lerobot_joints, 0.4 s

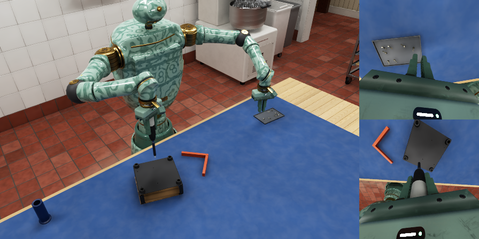R joints 100 51 -80 98 137 -126 -105, 507 -277 276, 0 0 -100, 30 -96 0, 30. L joints 85 63 -97 87 107 -80 -158, 505 410 70, 5 -3 -100, -44 -90 0, 11. Torso joints 300. Base. Camera 1365 -721 1008, -67 46 -59, 59 81 -5
{"right_j1.pos": 99.9, "right_j2.pos": 50.8, "right_j3.pos": -79.7, "right_j4.pos": 97.8, "right_j5.pos": 136.9, "right_j6.pos": -125.9, "right_j7.pos": -105.4, "right_grip.pos": 27, "left_j1.pos": 85.4, "left_j2.pos": 62.7, "left_j3.pos": -97.4, "left_j4.pos": 86.8, "left_j5.pos": 107.4, "left_j6.pos": -79.6, "left_j7.pos": -157.9, "left_grip.pos": 10, "t1.pos": 300.4, "forward.pos": 0.0, "left.pos": 0.0, "turn_left.pos": 0.0}

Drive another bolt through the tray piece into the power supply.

{"right_j1.pos": 96.5, "right_j2.pos": 53.1, "right_j3.pos": -78.7, "right_j4.pos": 97.8, "right_j5.pos": 132.9, "right_j6.pos": -123.8, "right_j7.pos": -107.6, "right_grip.pos": 0, "left_j1.pos": 83.0, "left_j2.pos": 59.8, "left_j3.pos": -97.4, "left_j4.pos": 79.2, "left_j5.pos": 108.5, "left_j6.pos": -80.3, "left_j7.pos": -162.4, "left_grip.pos": 10, "t1.pos": 300.4, "forward.pos": 0.0, "left.pos": 0.0, "turn_left.pos": 0.0}
